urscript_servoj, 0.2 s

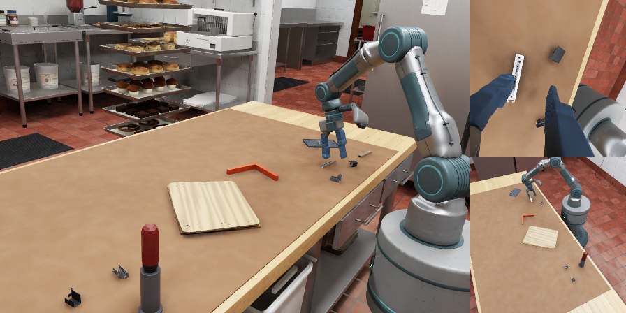R joints 29 32 98 -9 71 -109, 428 -265 58, -39 3 -92, -92 9 39, 58. Torso joints 6. Base. Camera -98 1220 609, 53 -77 -36, -81 -59 7
servoj([0.5078, 0.5499, 1.7138, -0.1613, 1.2367, -1.9019])
rq_move(90)
set_torso([0.006])
set_base([0.000, 0.000, 0.0000])

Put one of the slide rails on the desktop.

servoj([0.4935, 0.5372, 1.7076, -0.1886, 1.2519, -1.8698])
rq_move(200)
